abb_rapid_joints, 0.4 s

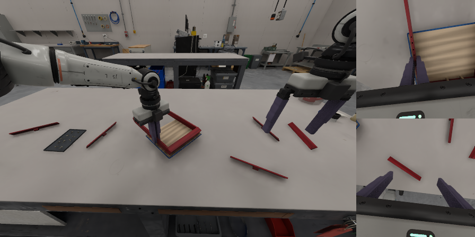R joints 129 55 -112 91 -68 100 33, 461 -339 186, 0 0 -100, 0 -100 0, 128. L joints 118 17 -126 78 -57 72 93, 529 113 58, 0 0 -100, 71 -70 0, 7. Torso joints 204. Base. Camera 158 3 430, 82 3 -57, 4 -100 0
T_ROB_R: MoveAbsJ [129.1,55.2,-112.3,90.7,-68.4,100.3,33.0], vmax, fine, tool0;
T_ROB_R: g_MoveTo 128.0;
T_ROB_L: MoveAbsJ [117.8,16.5,-125.8,78.2,-56.9,72.2,93.2], vmax, fine, tool0;
T_ROB_L: g_MoveTo 6.6;
Set_torso [204.0];
Set_base [0.0,0.0,0.0];

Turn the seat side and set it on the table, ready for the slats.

T_ROB_R: MoveAbsJ [129.2,55.2,-112.3,90.7,-68.4,100.3,33.0], vmax, fine, tool0;
T_ROB_L: MoveAbsJ [116.3,19.7,-121.9,74.6,-59.6,76.9,66.8], vmax, fine, tool0;
T_ROB_L: g_MoveTo 0.0;
